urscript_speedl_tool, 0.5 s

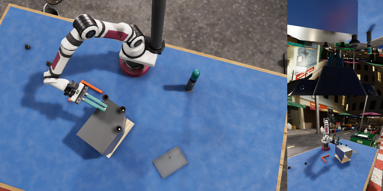R -183 1066 283, 82 40 -40, 45 -2 89, 6. Camera 1307, -1 95 30, 100 1 0

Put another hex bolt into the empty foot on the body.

speedl(in_tool([0.033, 0.029, -0.042, 0.00, -0.14, 0.00]), a=5)
rq_move(244)
